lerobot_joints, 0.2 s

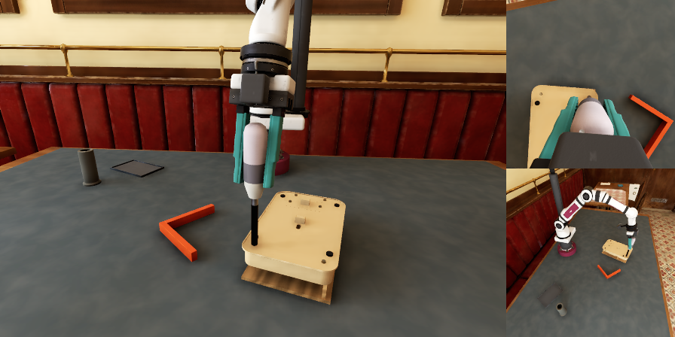R joints -1 39 75 -23 62 5, 534 -7 184, 23 -7 -97, -30 -95 0, 33. Camera 898 12 334, -93 -5 -35, -6 100 1
{"j1.pos": -1.4, "j2.pos": 38.6, "j3.pos": 75.3, "j4.pos": -22.7, "j5.pos": 62.3, "j6.pos": 4.9, "grip.pos": 41}

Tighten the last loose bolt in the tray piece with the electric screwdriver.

{"j1.pos": -1.4, "j2.pos": 38.0, "j3.pos": 76.4, "j4.pos": -22.2, "j5.pos": 60.9, "j6.pos": 5.4, "grip.pos": 0}
